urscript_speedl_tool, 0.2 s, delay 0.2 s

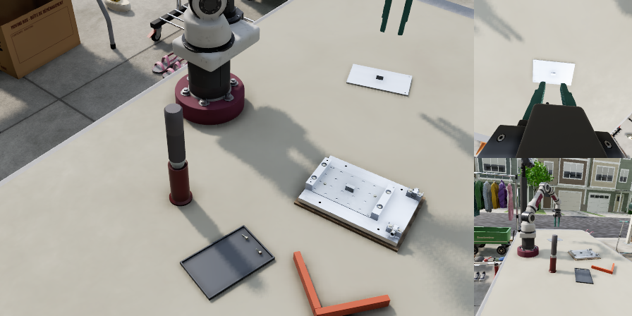R 381 658 1150, -1 100 -1, -94 0 34, 30. Camera 821, 1 69 72, 100 -1 0

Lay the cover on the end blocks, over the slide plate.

speedl(in_tool([-0.010, -0.001, 0.204, 0.00, 0.00, 0.00]), a=5)
rq_move(158)
